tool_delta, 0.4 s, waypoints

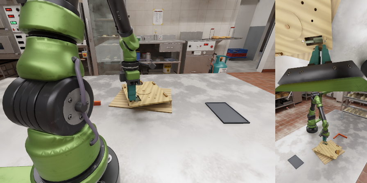R -29 256 492, 0 100 0, 29 0 -96, 11. Camera 314, -1 43 90, 100 1 0

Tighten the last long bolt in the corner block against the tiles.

R499497500500500456500
